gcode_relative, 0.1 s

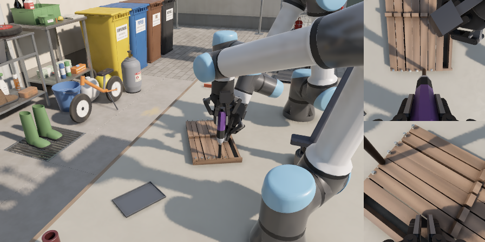R 323 -18 813, 22 38 -90, 87 -50 0, 9. L 312 109 955, -1 0 -100, -90 -44 1, 27. Camera 72 1046 1454, 34 -82 -47, -93 -38 -2

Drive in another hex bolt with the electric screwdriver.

T1 G91 G1 X0.0 Y0.0 Z0.0 A0.0 B0.0 C0.0 S9.5
T2 G91 G1 X0.0 Y0.0 Z0.0 A0.0 B0.0 C0.0 S17.3
